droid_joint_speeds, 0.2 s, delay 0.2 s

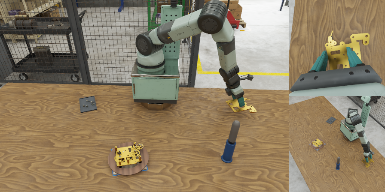R joints -52 56 30 117 37 -13 101, 67 462 71, -12 42 -90, 96 28 0, 62. Camera 1105 63 806, -82 -10 -57, -10 99 -3

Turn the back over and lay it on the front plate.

[0.56, -0.15, 0.00, 0.20, -0.25, 0.16, -0.20, 0.45]
